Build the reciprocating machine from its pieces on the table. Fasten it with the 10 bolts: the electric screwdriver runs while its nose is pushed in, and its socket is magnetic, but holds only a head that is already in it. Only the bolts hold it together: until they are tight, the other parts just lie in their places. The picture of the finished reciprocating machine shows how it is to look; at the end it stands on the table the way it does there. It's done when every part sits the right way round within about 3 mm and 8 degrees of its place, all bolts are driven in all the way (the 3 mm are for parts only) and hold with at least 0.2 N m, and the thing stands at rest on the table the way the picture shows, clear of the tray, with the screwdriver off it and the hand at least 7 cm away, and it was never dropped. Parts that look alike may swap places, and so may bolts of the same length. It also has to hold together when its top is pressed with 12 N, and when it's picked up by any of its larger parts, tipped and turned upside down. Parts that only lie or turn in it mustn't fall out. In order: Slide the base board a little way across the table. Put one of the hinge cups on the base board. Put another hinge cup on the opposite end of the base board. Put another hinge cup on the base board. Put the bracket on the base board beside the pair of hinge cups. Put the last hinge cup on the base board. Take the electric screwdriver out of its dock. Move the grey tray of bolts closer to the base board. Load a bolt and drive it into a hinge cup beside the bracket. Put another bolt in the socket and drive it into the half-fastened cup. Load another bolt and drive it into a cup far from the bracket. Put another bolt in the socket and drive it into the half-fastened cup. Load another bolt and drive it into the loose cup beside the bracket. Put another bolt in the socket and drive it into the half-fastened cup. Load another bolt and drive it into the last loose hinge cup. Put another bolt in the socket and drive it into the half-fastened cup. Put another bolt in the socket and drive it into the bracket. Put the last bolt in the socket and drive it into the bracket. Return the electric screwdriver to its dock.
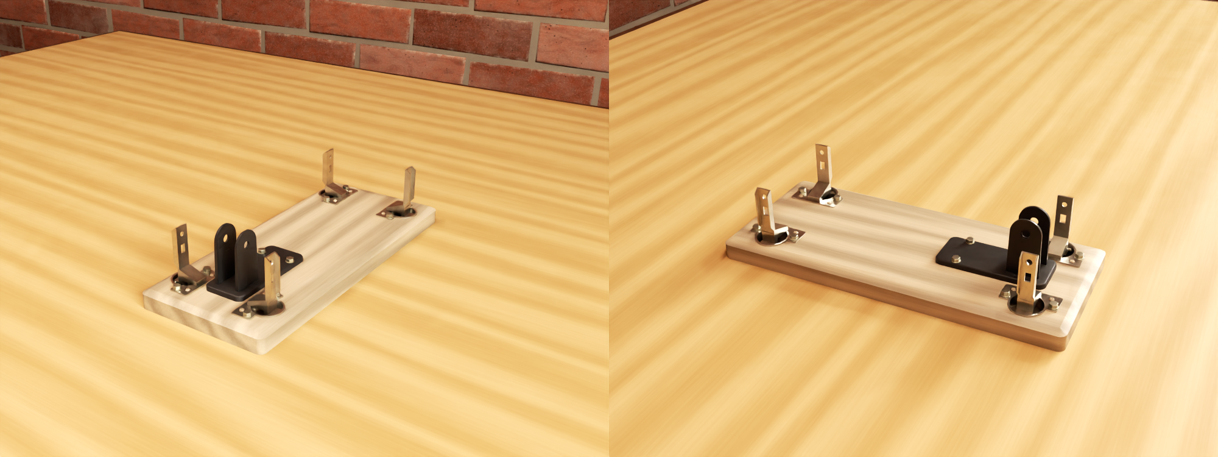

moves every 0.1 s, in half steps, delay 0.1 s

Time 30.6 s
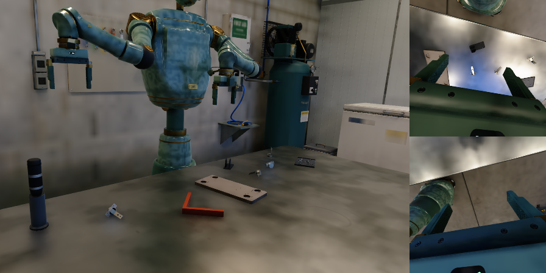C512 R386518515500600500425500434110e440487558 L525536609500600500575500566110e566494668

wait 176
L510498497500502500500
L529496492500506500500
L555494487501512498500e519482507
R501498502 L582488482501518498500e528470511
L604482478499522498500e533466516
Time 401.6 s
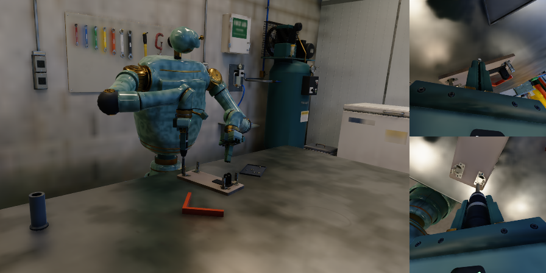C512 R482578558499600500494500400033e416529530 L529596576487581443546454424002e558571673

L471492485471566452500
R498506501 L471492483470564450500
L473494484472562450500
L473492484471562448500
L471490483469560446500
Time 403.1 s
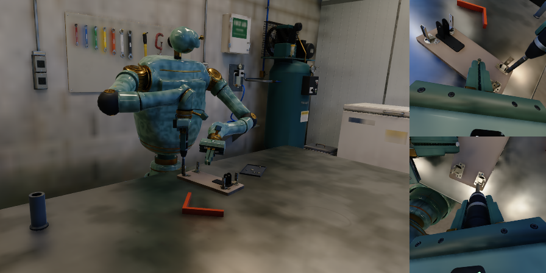C512 R482579558499600500494500400033e416530530 L507597559479547414403499523002e563563663

L493544473499502498500
L495536481
L497524490
L499514496
L499508498
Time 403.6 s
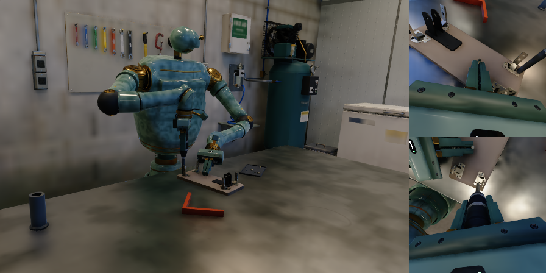C512 R482579558499600500494500400033e416530530 L505604555479547414403500524002e559566660

hold
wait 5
R498506501
hold
hold
hold
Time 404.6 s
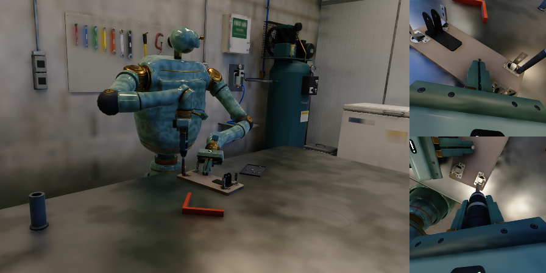C512 R482579558500600500494500400033e415530530 L505604555479546414403500524002e558566660

hold
hold
hold
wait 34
R500502500
R500494500
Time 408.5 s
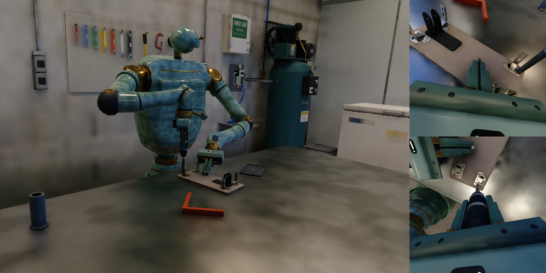C512 R482579558500600500494500400033e415530530 L505604555479546414403500524002e558566660

R501484502
R502470501 L500508500
R502446501 L501502504
R502434499 L502494508
R513428501e519456493 L504480515502498499500
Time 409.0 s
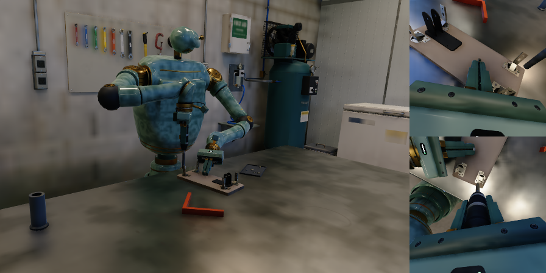C512 R482570558500600500494500400033e417525529 L505604555479547414403500524002e559566660

R528428503 L510468520498496501500
R546438502 L520462520492492502500
R565454501 L531458515486486502500
R582468503 L545458507477476500500
R592474504 L556462501471470501500
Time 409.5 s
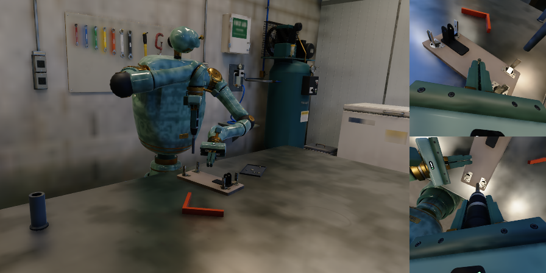C512 R494554558499600501494501400033e428513528 L511595559486541410401501516002e561566666

R594476504 L560468499469468502500
R594478502e583494525 L555476496469470502500
R583480501 L539484498477476500500
R568484498 L525488500485484500500
R547488498
